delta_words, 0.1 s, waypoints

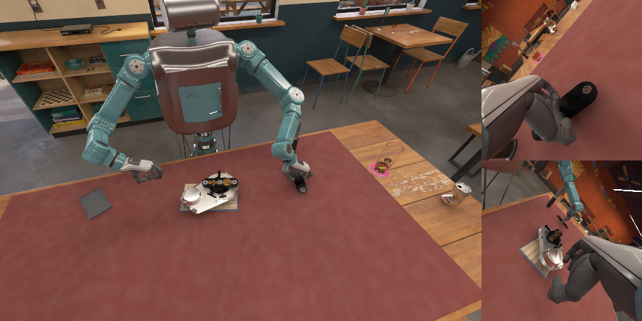R -347 693 570, 17 98 -5, 98 -16 13, 21, tips 17 22 106, 17 72 108, 7 43 74. L 283 831 693, 0 100 0, -99 0 -13, 27, tips 16 -18 107, 17 -75 108, 6 -45 63. Base. Camera 850, 0 71 70, 100 -1 0

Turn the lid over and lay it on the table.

R down 1 open 1t500500500i500501500m500500500 L away 1 tipleft 1 close 15t500493498i501507498m500501500 B500500500
